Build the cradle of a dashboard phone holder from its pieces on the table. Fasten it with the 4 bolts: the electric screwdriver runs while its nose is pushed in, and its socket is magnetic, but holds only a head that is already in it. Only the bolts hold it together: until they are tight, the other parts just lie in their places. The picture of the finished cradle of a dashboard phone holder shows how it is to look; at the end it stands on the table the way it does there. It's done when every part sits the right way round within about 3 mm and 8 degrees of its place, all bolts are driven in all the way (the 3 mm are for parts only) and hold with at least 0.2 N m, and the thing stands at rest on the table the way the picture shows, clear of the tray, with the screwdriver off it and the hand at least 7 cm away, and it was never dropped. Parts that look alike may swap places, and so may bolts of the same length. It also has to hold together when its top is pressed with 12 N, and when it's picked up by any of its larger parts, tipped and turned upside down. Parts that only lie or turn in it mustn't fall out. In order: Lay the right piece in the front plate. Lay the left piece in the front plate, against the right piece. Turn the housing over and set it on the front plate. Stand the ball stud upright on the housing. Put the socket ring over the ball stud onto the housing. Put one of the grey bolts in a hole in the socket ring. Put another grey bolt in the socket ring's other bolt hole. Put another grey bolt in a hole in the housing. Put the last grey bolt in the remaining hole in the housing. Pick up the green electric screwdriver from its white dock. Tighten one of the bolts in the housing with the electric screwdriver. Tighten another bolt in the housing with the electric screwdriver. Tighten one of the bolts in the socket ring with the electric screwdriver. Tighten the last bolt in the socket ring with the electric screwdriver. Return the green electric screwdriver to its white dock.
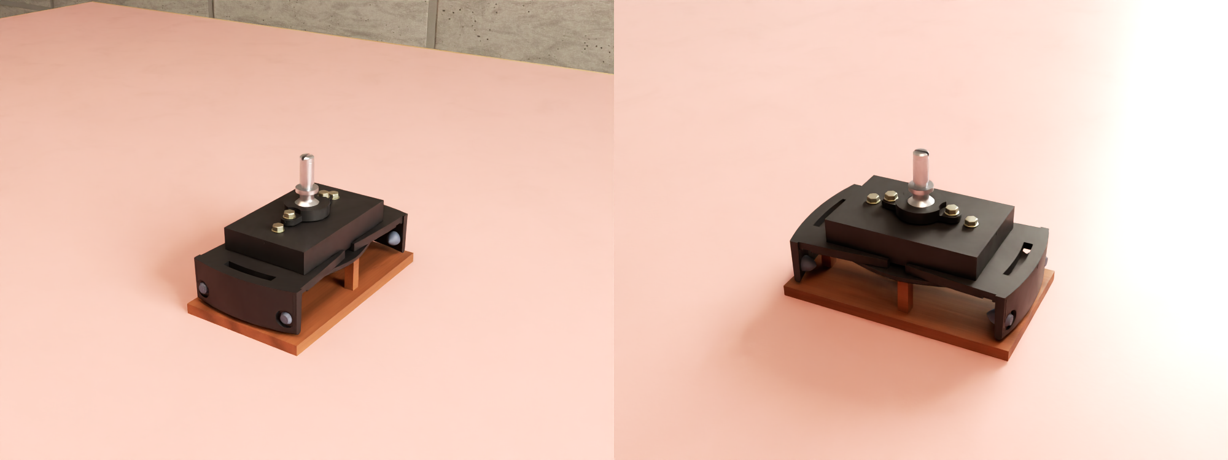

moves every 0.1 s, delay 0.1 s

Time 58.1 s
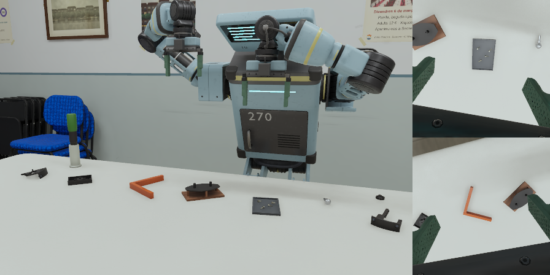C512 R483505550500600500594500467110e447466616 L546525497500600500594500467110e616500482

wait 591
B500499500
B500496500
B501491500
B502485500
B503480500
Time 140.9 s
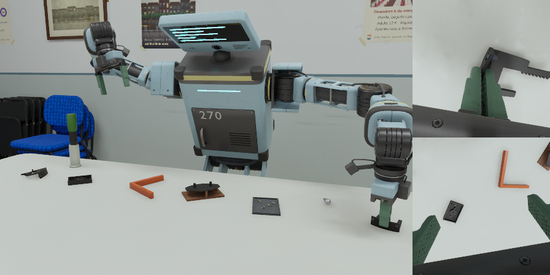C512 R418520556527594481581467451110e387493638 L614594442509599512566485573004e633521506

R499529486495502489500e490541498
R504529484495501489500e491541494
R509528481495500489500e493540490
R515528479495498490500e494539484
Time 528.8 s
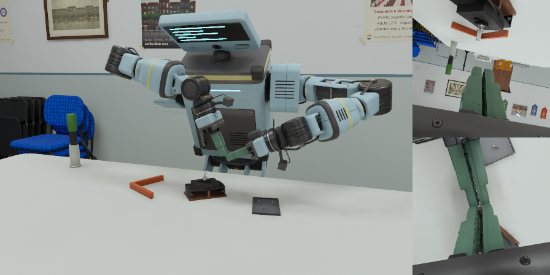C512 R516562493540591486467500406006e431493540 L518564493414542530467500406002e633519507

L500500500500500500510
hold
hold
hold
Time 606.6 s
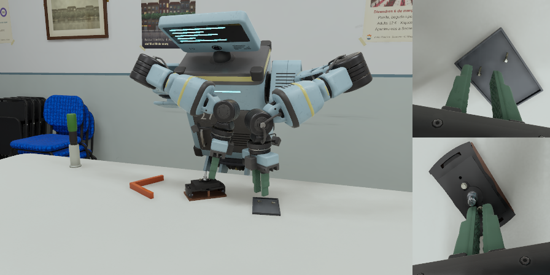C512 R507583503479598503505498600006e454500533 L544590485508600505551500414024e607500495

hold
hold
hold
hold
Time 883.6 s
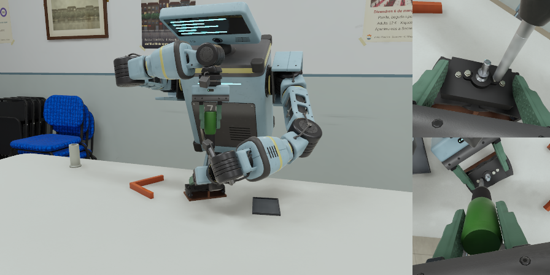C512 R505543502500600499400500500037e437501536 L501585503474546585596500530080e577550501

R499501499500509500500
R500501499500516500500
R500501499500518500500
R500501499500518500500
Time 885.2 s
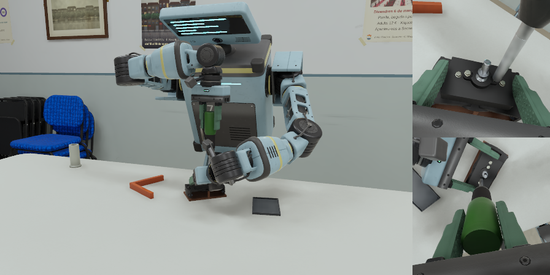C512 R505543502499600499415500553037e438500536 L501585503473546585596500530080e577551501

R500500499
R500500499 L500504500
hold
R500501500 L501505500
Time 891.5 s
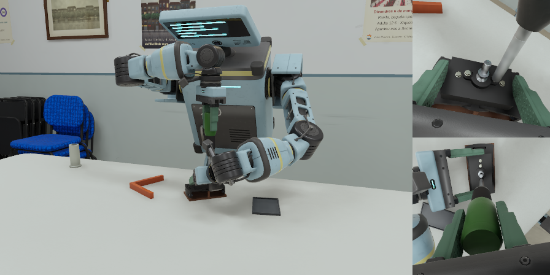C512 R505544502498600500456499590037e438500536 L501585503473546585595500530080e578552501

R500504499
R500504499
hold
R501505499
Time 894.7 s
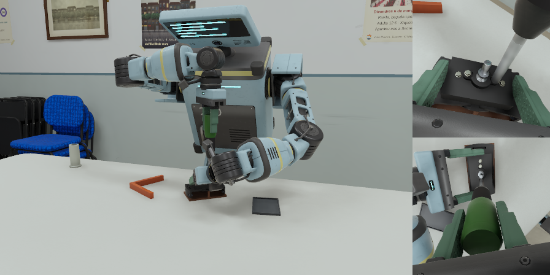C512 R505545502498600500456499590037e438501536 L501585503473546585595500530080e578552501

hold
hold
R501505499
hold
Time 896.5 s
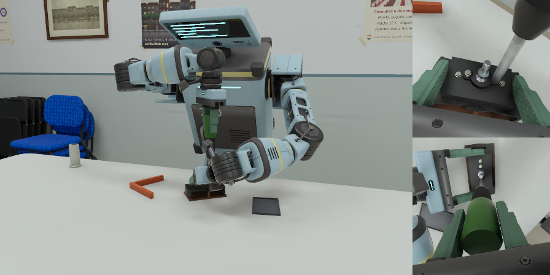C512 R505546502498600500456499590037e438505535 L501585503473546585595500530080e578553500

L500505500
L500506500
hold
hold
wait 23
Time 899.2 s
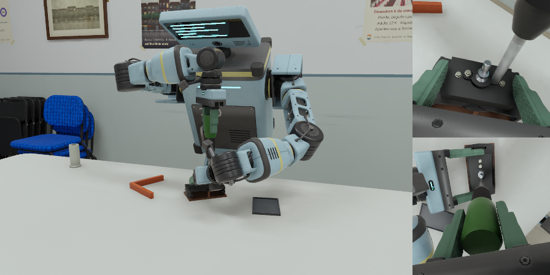C512 R505546502498600500456499590037e438505535 L501585503473546585595500530080e578553500

hold
hold
hold
hold
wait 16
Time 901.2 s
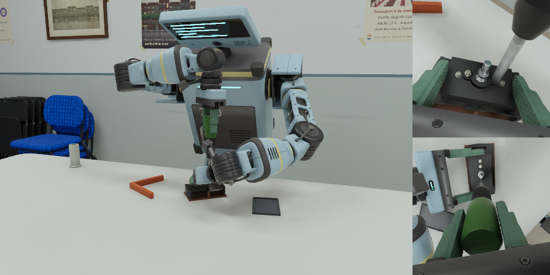C512 R505546502498600500456499590037e438505535 L501585503473546585596500530080e578553500

hold
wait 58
R500503499
R500498499e498494501
R500493500e498485503 Le500499501
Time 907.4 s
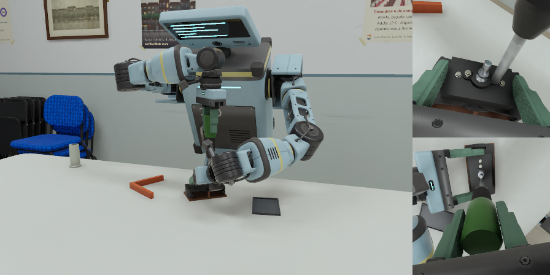C512 R505545502499600500456499590037e438503536 L501585503473546585596500530080e578553500

R499487500
R500482500 L500505500
R500482501
R500481499 L500506500
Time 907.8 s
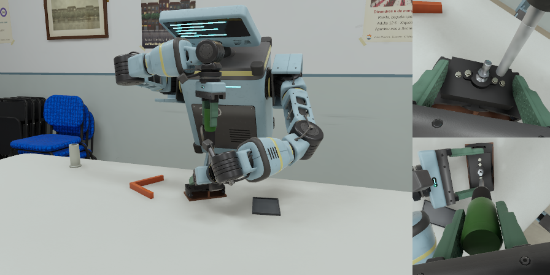C512 R505539502499600500456500590037e438498536 L501585503473546585596500530080e578552500

R498483498e501484503
R493488496e497481505
R486493494
R483499493
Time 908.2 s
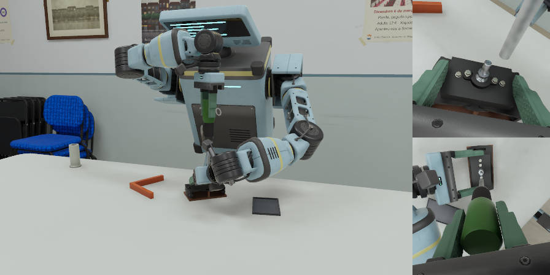C512 R502533501499600500456500590037e436492538 L501585503473546585596500530080e577552501

R485504495
R490507497
R496511500
R498513500
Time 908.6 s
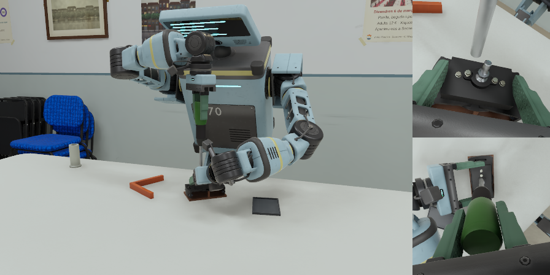C512 R498537500499600500456500590037e433494539 L501585503473546585596500530080e577552501

R499513499
R500511499
R500509499 L500505500
R499505499
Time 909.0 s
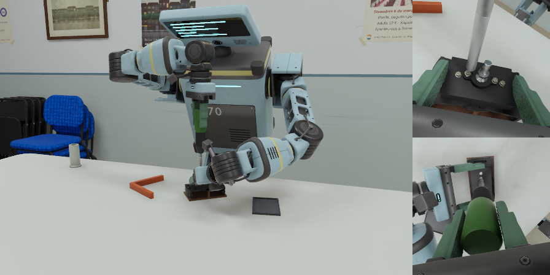C512 R497542500499600500456500590037e432497539 L501585503473546585596500530080e577552501

hold
hold
L500506500
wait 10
R499499500
hold
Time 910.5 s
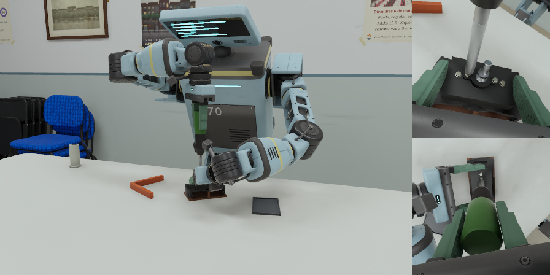C512 R497542500499600500456500590037e432497539 L501585503473546585596500530080e577552501

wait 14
R500500499
R500501499
R500502500
hold
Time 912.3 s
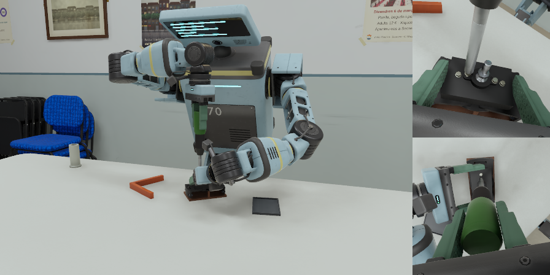C512 R497543500499600500456500590037e432498539 L501585503474546585596500530080e577552501

R499501500
R500502499500499500500 L500505500
R500502499500493500500
R500502499500486500500
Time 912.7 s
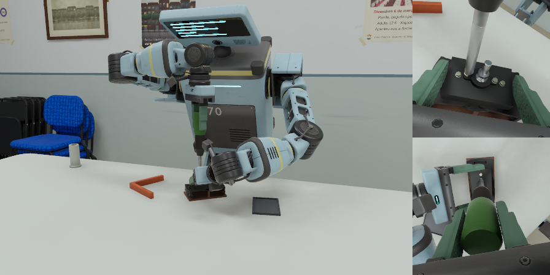C512 R497543500499600500454500589037e432498539 L501585503474546585596500530080e577552501

R500501500500482500500 L500506500
R500501500500481500500
R500501499500482500500
R499501499500482500500
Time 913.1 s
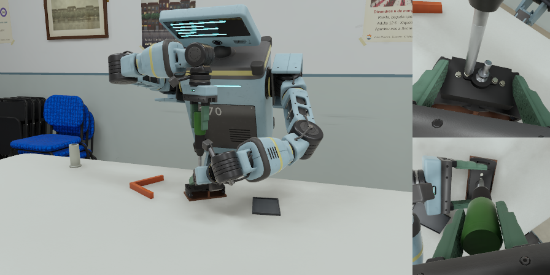C512 R497543500499600499432500573037e432499539 L501585503474546585596500530080e577552501

R499501499500482500500
R500501499500483500500
R500501500500490500500
hold
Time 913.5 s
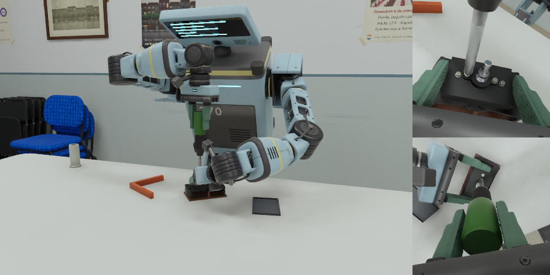C512 R497543500499600499416500554037e432499539 L501585503474546585596500530080e577552501

hold
R500500499501500500500
hold
hold
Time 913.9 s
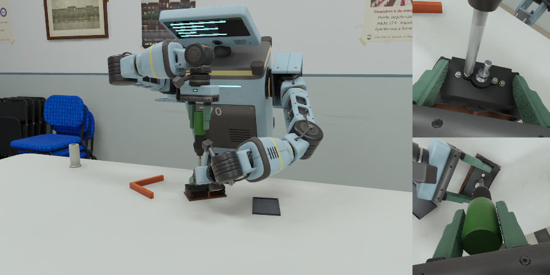C512 R497543500499600499415500553037e432499538 L501585503474546585596500530080e577552501

Re500505499
hold
hold
L500505500
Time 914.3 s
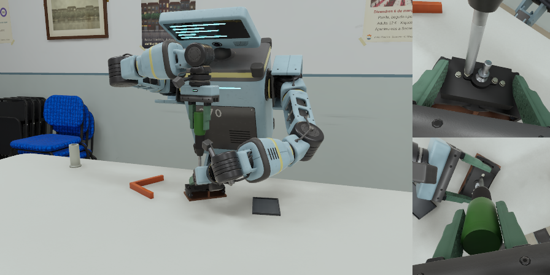C512 R497543500499600499415500553037e432501538 L501585503474546585596500530080e578553500

hold
hold
R499501500 L500506500
hold
R500501499500496500500
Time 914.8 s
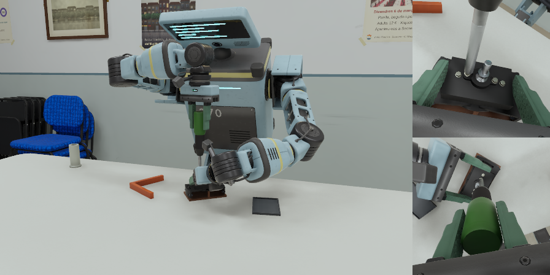C512 R497543500500600499415500553037e432501538 L501585503474546585596500530080e578553500

R500501499500488501500
R500501499500483501500
R499501499500482500500
R499500499500482500500
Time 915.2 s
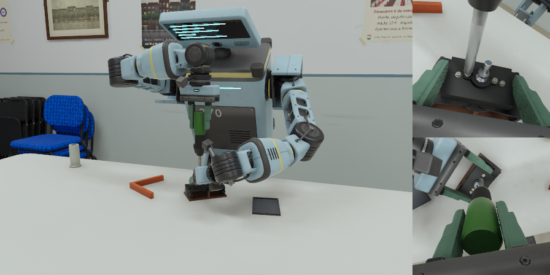C512 R497543500499600499406500533037e432501538 L501585503473546585596500530080e578553500

R499500499500482500500
R500501499500482500500
R500501499500482500500
R500500499500486500500
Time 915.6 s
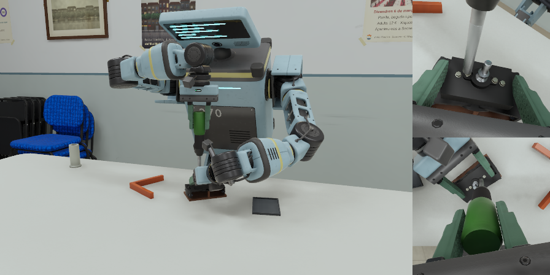C512 R497543500500600499400500505037e432502538 L501585503473546585596500530080e578553500

hold
hold
R500500500500500500500
hold
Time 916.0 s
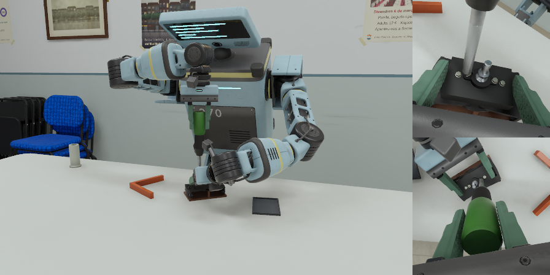C512 R497543500500600499400500500037e432502538 L501585503473546585596500530080e578553500

hold
hold
Re501505499
R500501499
hold
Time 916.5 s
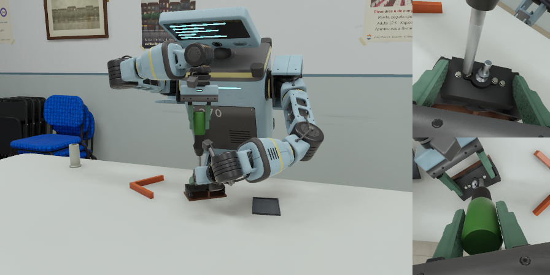C512 R497543500500600499400500500037e432503538 L501585503473546585596500530080e578552500

hold
hold
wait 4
R499500499500503500500
R500501499500511500500
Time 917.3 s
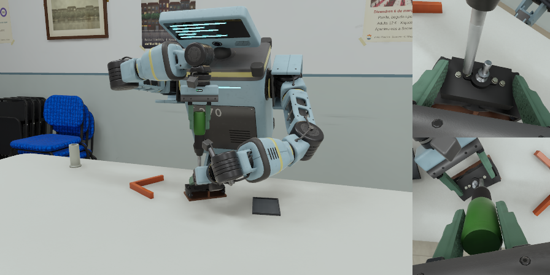C512 R497543500500600499400500501037e432503538 L501585503473546585596500530080e578553500

R500501499500517500500
R500500499500518500500
R500501499500518500500
R500501499500518500500
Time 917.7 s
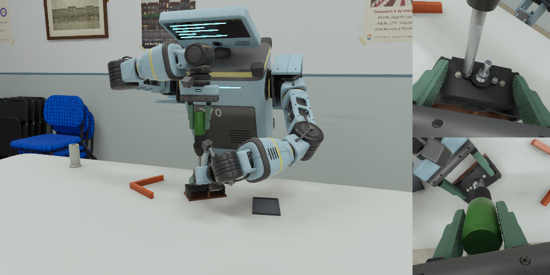C512 R497543500499600499403500525037e432503538 L501585503473546585596500530080e578552500

R501501499500518500500
R501501499500518500500
R500500499500514500500
R500500499500507499500
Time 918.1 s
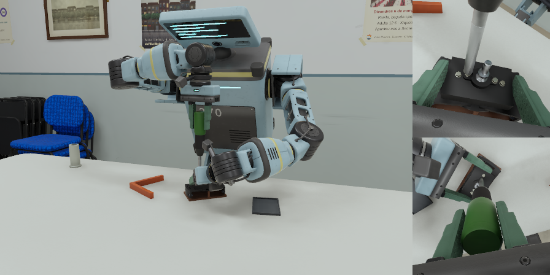C512 R497543500499600499413499550037e433502538 L501585503473546585596500530080e578552500

R500501499
hold
hold
hold
hold
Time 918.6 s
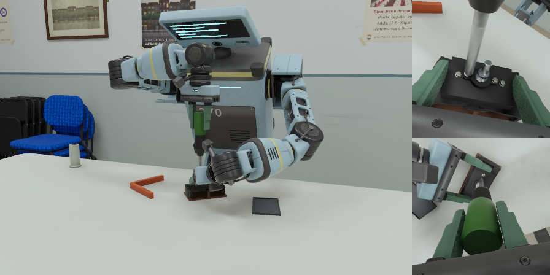C512 R497543500499600499415500553037e432502538 L501585503473546585596500530080e578552500

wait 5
R500500499
hold
hold
R500501500
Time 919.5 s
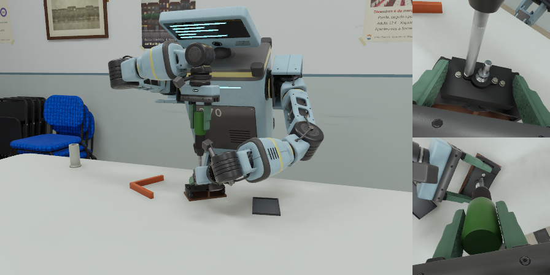C512 R497543499499600500415500553037e433502538 L501585503473546585596500530080e578553500

R500502500
R500504499
hold
R500504499
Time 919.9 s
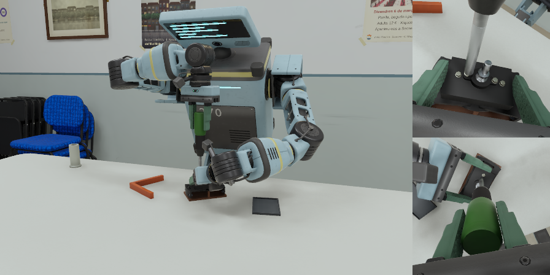C512 R497543499499600499415500553037e432503538 L501585503473546585596500530080e578552500

hold
R500504500
R500504500
R500505500
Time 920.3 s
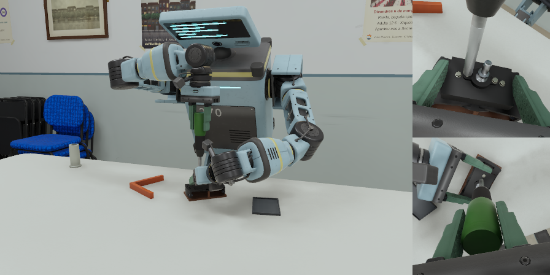C512 R497544500499600499415499553037e432503538 L501585503473546585596500530080e578552500

hold
hold
R500503499
R500504499
